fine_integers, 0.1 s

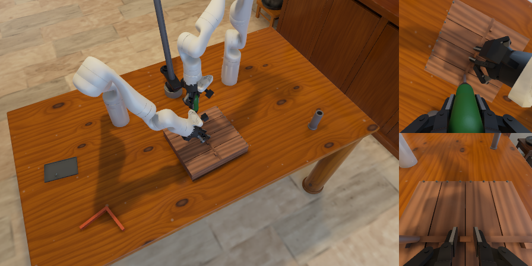R 392 -9 850, -4 64 -77, 100 6 0, 28. L 302 -18 990, 1 2 -100, 50 -86 -1, 37. Camera 1078 -391 1966, -51 27 -82, 45 89 1
39173,-904,85008,-17512,-18678,-6342,2833,30152,-1800,99027,-30155,-8163,-227,3674

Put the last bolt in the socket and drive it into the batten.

39170,-902,85008,-17506,-18675,-6370,2831,30042,-1793,99130,-30233,-8084,-172,0
